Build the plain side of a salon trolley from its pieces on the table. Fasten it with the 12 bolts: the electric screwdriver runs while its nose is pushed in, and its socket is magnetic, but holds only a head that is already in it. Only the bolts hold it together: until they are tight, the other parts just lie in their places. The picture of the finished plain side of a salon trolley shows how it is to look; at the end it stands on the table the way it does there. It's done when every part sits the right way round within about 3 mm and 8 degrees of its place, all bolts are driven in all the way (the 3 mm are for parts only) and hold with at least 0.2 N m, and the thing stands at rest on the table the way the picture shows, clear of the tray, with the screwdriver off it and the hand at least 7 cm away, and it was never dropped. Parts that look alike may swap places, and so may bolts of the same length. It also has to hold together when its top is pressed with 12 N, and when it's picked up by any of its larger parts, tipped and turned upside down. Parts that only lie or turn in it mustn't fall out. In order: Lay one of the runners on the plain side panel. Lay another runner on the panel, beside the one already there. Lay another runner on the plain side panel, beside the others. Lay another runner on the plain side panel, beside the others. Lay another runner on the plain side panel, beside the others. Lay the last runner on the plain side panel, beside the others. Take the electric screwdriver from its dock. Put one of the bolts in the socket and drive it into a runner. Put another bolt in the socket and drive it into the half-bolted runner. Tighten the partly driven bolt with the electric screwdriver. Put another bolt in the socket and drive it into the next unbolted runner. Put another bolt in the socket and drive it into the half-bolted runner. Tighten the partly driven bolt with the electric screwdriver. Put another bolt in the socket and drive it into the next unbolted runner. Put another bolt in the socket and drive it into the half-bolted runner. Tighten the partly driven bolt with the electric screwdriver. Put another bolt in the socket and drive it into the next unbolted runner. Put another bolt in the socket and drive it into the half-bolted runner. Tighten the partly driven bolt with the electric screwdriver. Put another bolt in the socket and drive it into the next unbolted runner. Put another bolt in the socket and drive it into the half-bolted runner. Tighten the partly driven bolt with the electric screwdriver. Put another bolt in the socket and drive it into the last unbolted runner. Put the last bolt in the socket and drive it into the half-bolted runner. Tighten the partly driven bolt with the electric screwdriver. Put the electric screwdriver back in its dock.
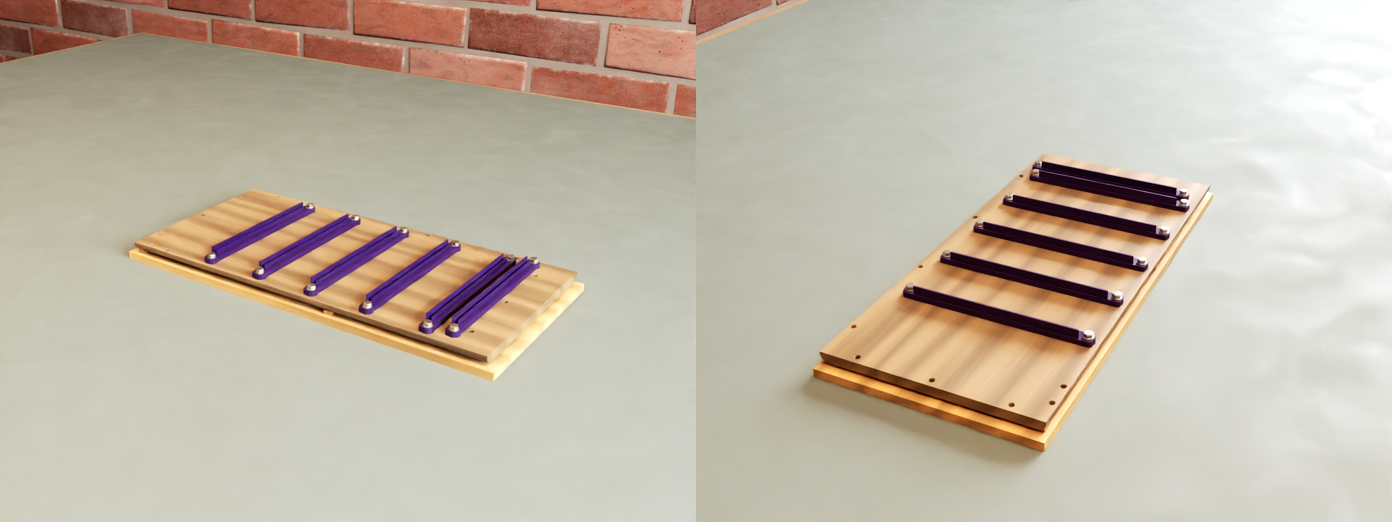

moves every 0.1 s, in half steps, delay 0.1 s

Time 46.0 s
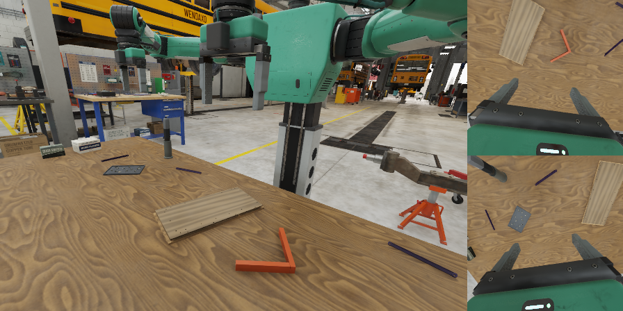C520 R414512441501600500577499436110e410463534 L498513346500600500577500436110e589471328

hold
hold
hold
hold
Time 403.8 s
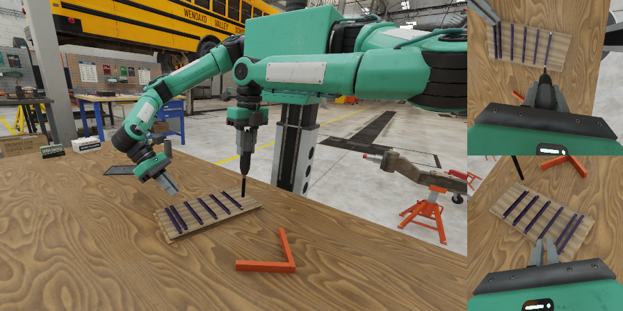C520 R456585396564575485477500403008e417515494 L509550393500600500583500555030e583495336

R430500567506502517500
R427498566506502517500
R426498567506502517500
R430500567506502517500
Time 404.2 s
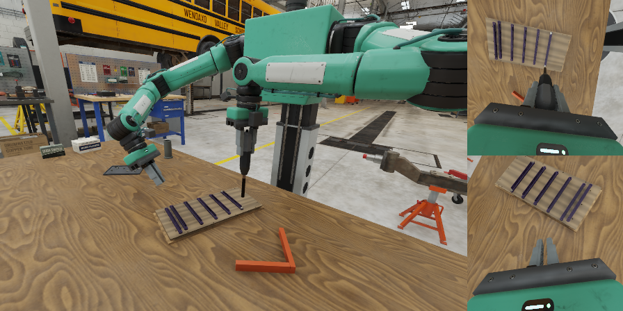C520 R437585413552585488475501403008e411507510 L509550393500600500583500555030e583495336

R431500569507504519500e488468545
R431500569507504519500
R428500568506504517500
R428500568506502517500
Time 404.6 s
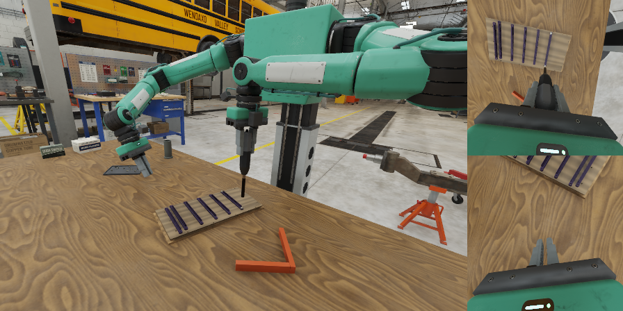C520 R421585428539591490472502404008e409500521 L509550393500600500583500555030e583495336

R427496566506502517500
R430494567504504518500
R431494569505504520500
R432494570507504519500
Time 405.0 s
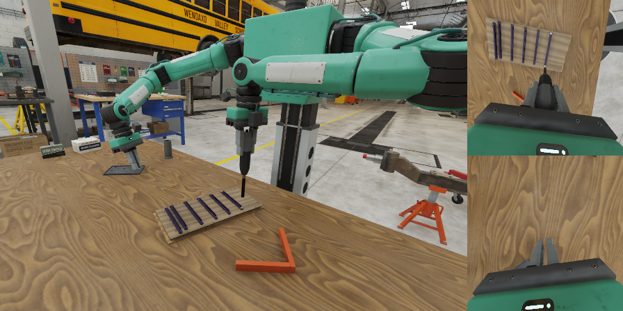C520 R407585441529596493469502405008e409496529 L509550393500600500583500555030e583495336

R431494569506504517500
R428494568504504518500
R428494568504504518500e502476532
R428494568504502518500
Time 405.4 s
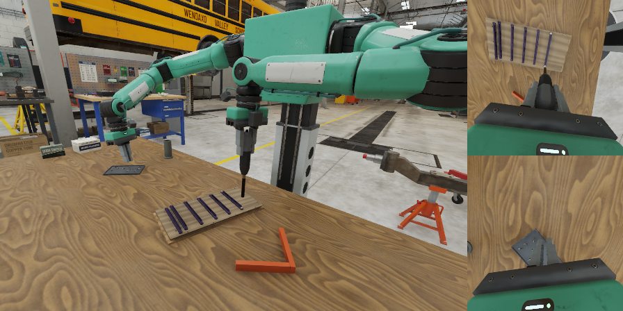C520 R389584458513599496466501406008e410489541 L509550393500600500583500555030e583495336

R431498564504502518500
R445520553503504516500
R460542537503502512500
R479546517
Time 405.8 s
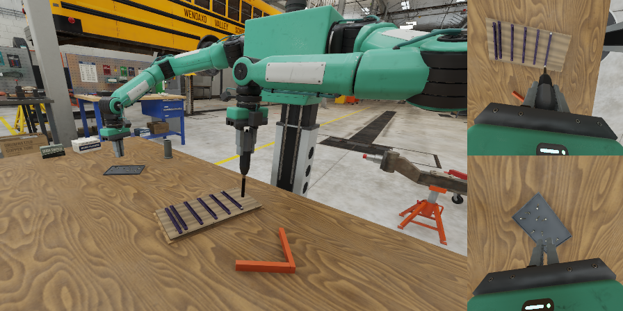C520 R376586470502600498464499407008e411488546 L509550393500600500583500555030e583495336

R495534503
R503516501
hold
hold
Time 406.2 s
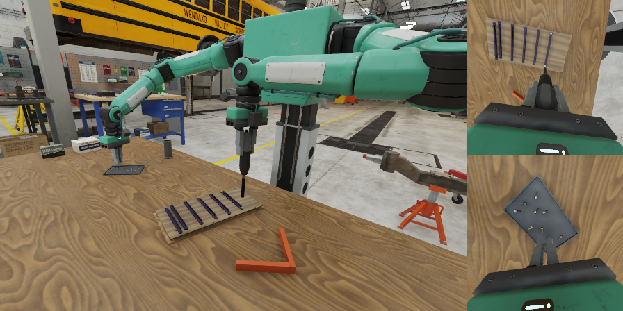C520 R372594472500600500464500407008e411491543 L509550393500600500583500555030e583495336

hold
hold
hold
hold
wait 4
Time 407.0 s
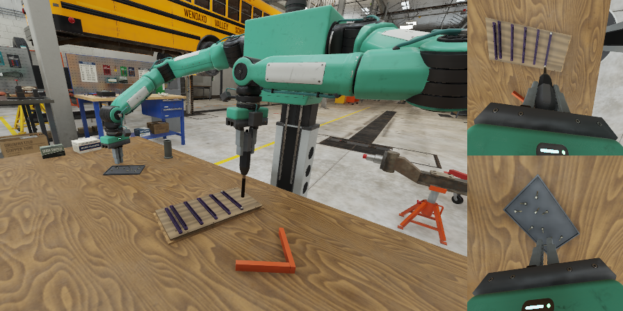C520 R373594472500600499464500407008e411491543 L509550393500600500583500555030e583495336

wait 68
L503496501
R507504497500492500500 L493490503
R512514497500480500500 L477484507
R513520498500476500500 L456474510
R513522498500478500500 L441462515
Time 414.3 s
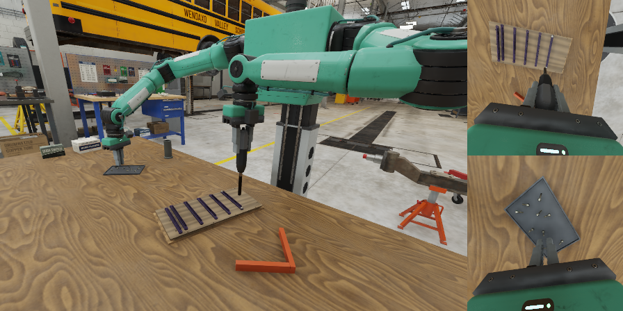C520 R374597472500600500475500403008e411492542 L504548395500600500583500555030e577494337

R508520498501486502500 L433458519
R504516500501494502500 L434458520
L436456519
R503502501498500501492 L435456518
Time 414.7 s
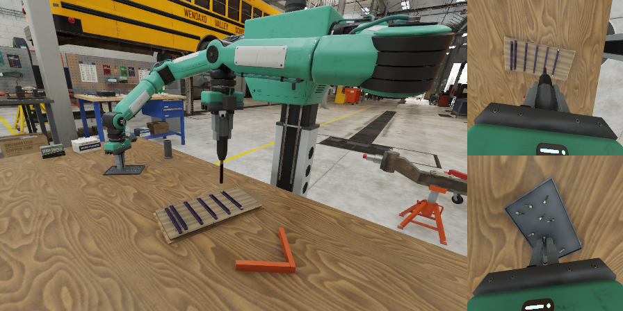C520 R375600472500600500482500402008e411494541 L490540398500600500583500555030e565491340

L436458515
L439464516501500502500
R504502498500500500500 L452474512
L469482506
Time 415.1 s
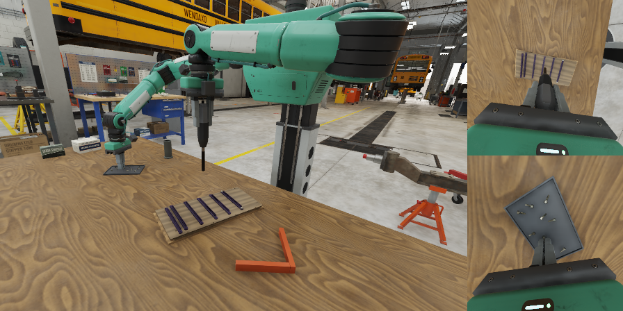C520 R375600472500600500482500402002e411494542 L475532402500600500583500555030e549486346

L486490502
R504500498 L498494501
R504486498
R504466498
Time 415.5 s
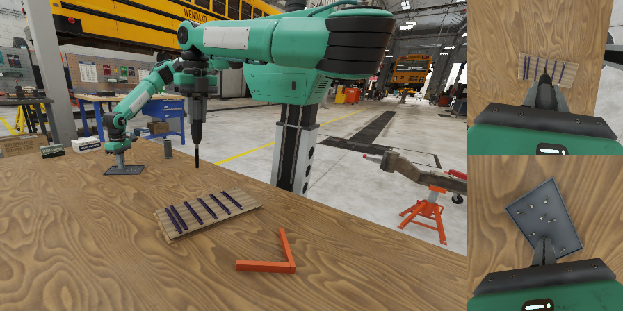C520 R375600472500600500482500402002e411494542 L473531402500600500583500555030e548485347

R517448490501498493500
R537440476502496486500
R562454459502496477500
R581478448503494470500e491508458
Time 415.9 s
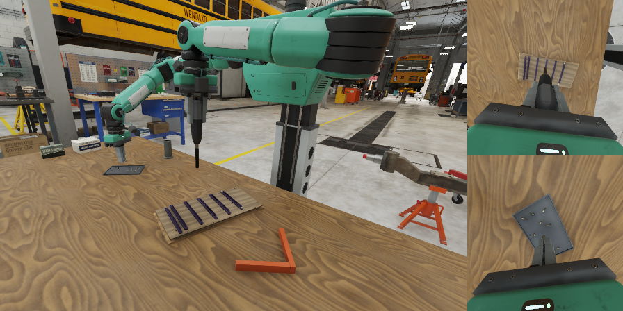C520 R383589467510600500484502401002e410490542 L473531402499600500583500555030e548485347

R588490442504492467500
R586492443504492467500
R589492444503494465500
R586490443501494466500
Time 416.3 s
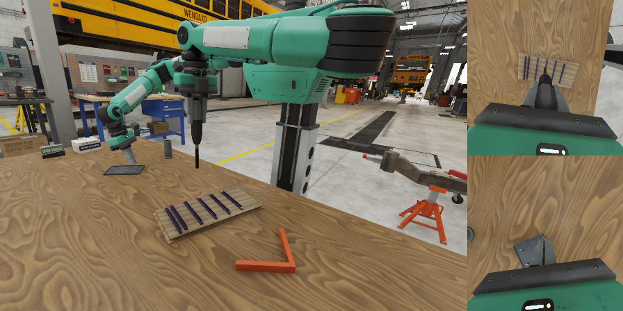C520 R399587455532595504490507401002e409493534 L473531402500600500583500555030e548485347

R586490443501492466500
R586488443501494466500
R586488443501494466500
R584488444499494465500e506530437
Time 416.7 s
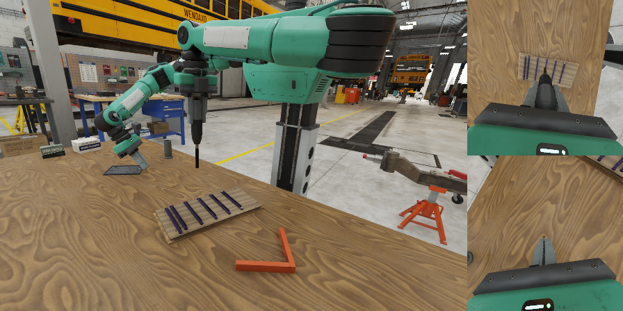C520 R418585442555583507497510401002e409500522 L473531402500600500583500555030e548485347

R582488445500494467500 L503496501
R583486442500496467500
R586488443499496465500
R582488445499496465500
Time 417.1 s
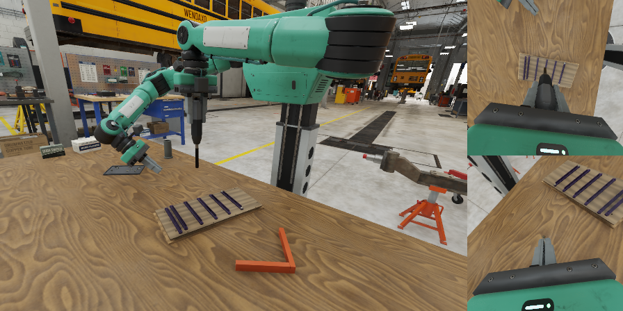C520 R438583428577564510505509401002e412509506 L473531402500600500583500555030e548485347

R581484441498496468500
R581484441498496468500
R581486443497496466500
R584490449497498466500
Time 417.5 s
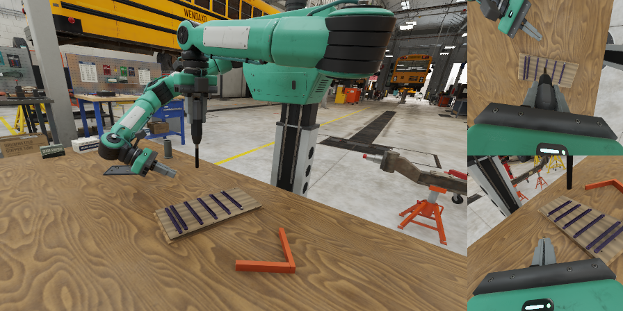C520 R455580415590542512511505401002e419519493 L473531402500600500583500555030e548485347

R582490450498498468500e543540437
R577490452499498470500
R559490461500498476500
R539494475499500485500
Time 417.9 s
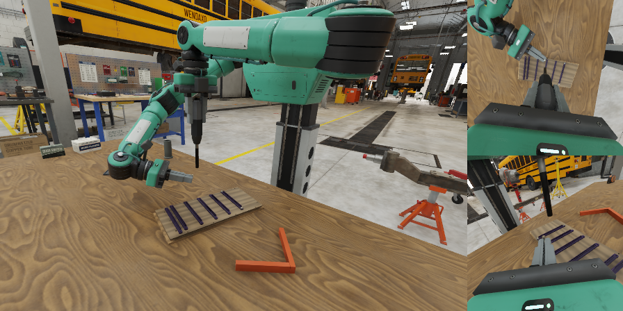C520 R471578404597520513513502401002e428527481 L473531402500600500583500555030e548485347

R521496488498500492500
hold
hold
hold
hold
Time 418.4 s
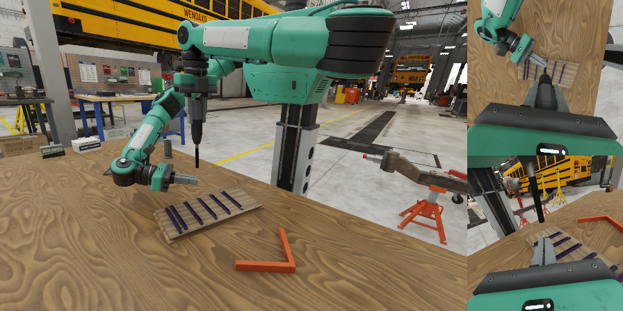C520 R473578403598517513513500401002e430528479 L473531402500600500583500555030e548485347

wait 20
L503506501
L502522504
L502528504
L501526502
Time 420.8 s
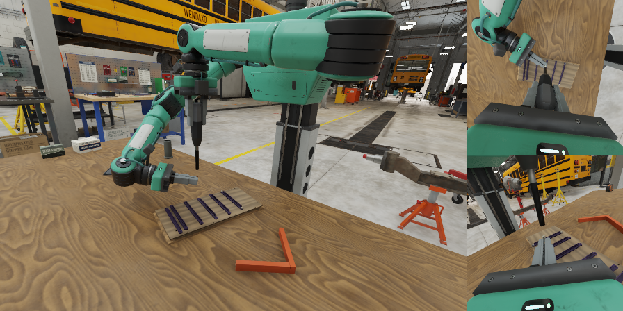C520 R473578403598517513513500401002e430528479 L473533402500600500583500555030e548486347

L501518502
L504512503
L503504501
R503496501 L502500499
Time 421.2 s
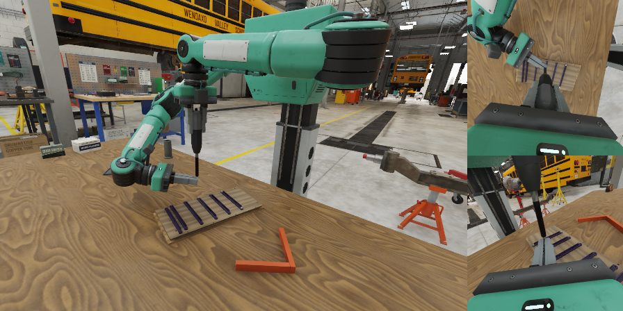C520 R473578403598517513513500401002e430528479 L473539403500600500583500555030e548489348

hold
L504500500
L507500501498496501500
L506500504498488501500
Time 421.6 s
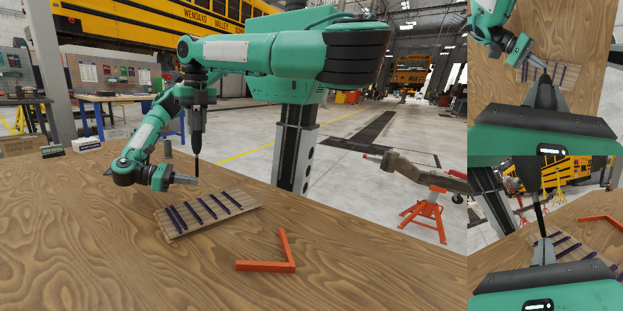C520 R473578403598517513513500401002e430528479 L473539403499600500583500556030e548489348

L504500505500478500500
L501498506500470500500
L497500504500464500500
L498500501500460500500
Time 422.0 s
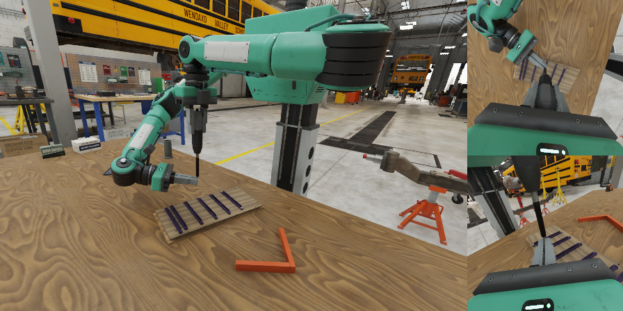C520 R473578403598517513513500401002e430528479 L473539403499600499571501570030e548490348

L499500498501460502500
L503500496501460502500
L504500498501464502500
L504498500498472501500
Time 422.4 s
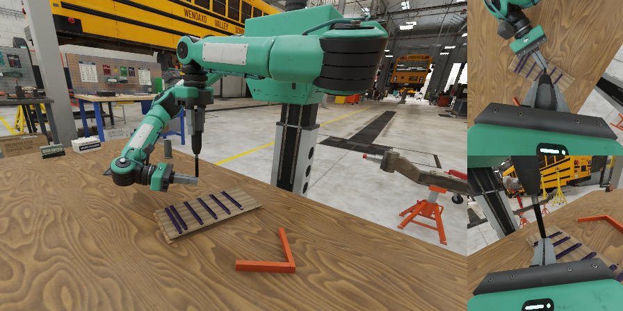C520 R473578403598517513513500401002e430528479 L472539403500600500550500587030e548491349

L503498501498498501500
L503498501500532500500
L503496501500556500500
L503496501498566501500
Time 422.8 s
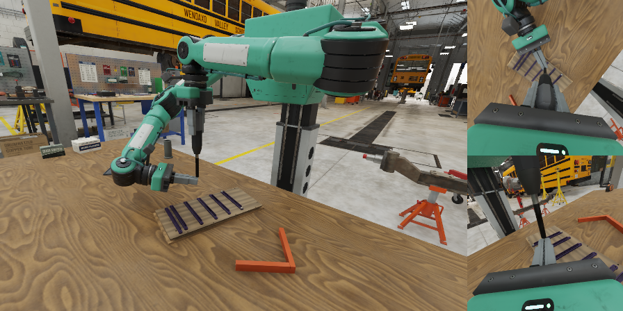C520 R473578403598517513513500401001e430528479 L473539403500600500550500587030e548491349

L503498501498568501500
L503498501500568500500
L502496499500566500500
L503496501500568500500
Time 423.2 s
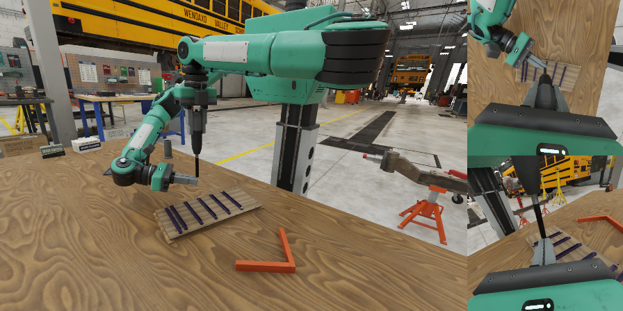C520 R473578403598517513513500401001e430528479 L473539403500600500589500545030e548488348

L503498501499566503500
L503498501499562503500
L503496501500538500500
L503496501500506500500
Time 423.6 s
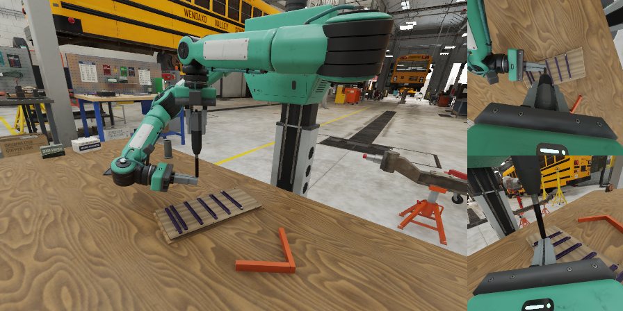C520 R473578403598517513513500401001e430528479 L473539403499600500600501503030e548486347

L503498501500484500500
L503498501500472500500
L503498501500476500500
hold
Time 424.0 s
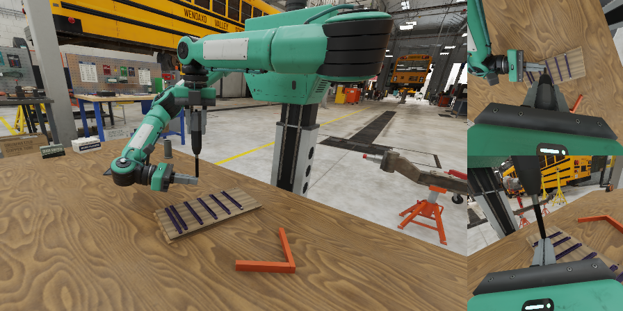C520 R473578403598517513513500401001e430528479 L473539403500600500599500512030e548487348

hold
hold
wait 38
R503498501500500500514
hold
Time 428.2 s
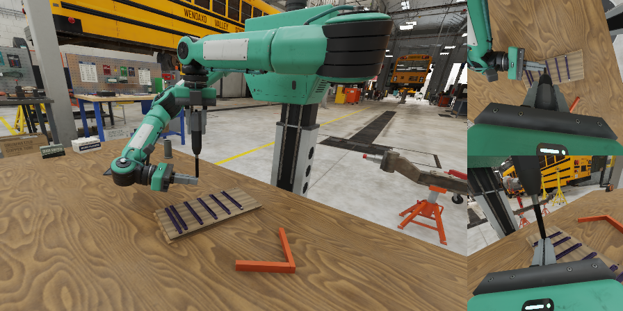C520 R473578403598517513513500401003e430528479 L473539403500600500599500515030e548487348

hold
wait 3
R496498500
R481494498
R472496493499500507500 L508500498498498501500
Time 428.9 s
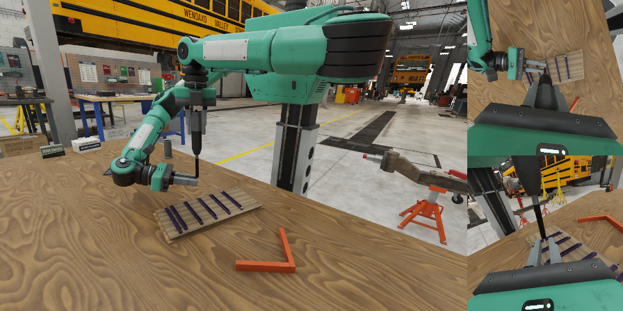C520 R472578403598517513513500401016e430528479 L473539403500600500599500515030e548487348

R479510488496500524500 L520506490498492501500
R493524486494500538500 L535512481500486500500
R513530485492500548500 L554520470500478500500
R527536487491500551495 L567526464500470500500
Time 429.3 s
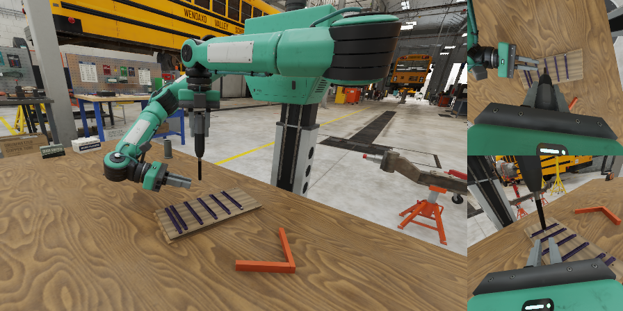C520 R468581400594533512513500401016e427524478 L476541401500600500598500520030e552488345

R529536486491502551500 L570530462500468500500
R523536489495502545500e488474488 L568530461500470500500
R514536491497500530500 L564530463500472500500
R506534495497500517500 L555528467499474498500
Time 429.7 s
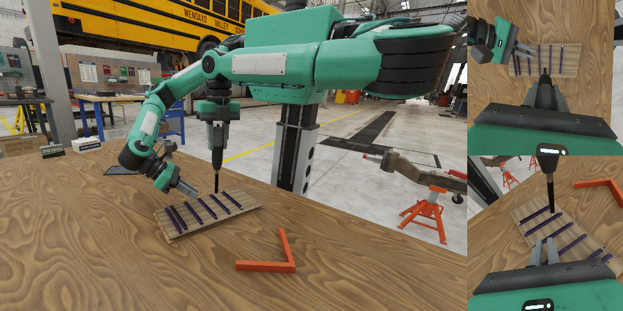C520 R474590397574567510513500401011e424518477 L493549391499600500589501545030e572493338

R502528499 L538518477499482498500
R501518502498500501503 L522508490500490500500
R501508502
R501502502500500500495 L503496501
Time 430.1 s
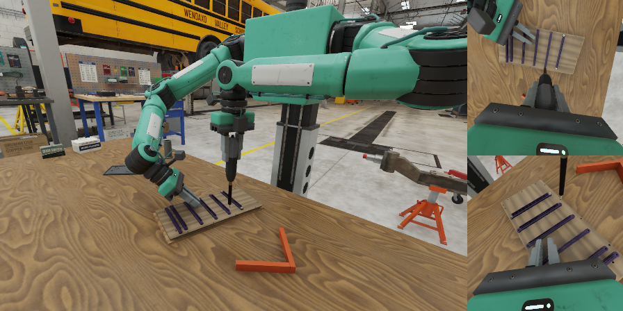C520 R474595396571570509513499401014e425520477 L500553386500600500583501555030e578495337

hold
hold
hold
hold
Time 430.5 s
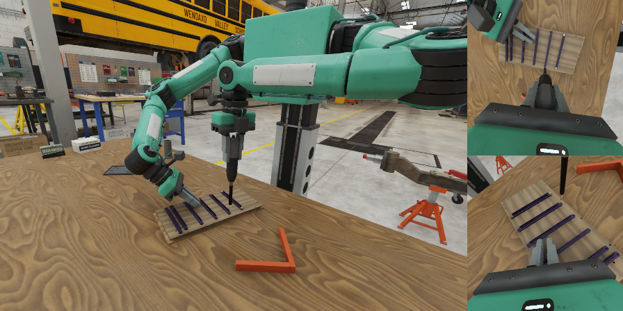C520 R474595396571570509513500401008e425520476 L500553387500600500583501555030e578494337

hold
hold
hold
hold
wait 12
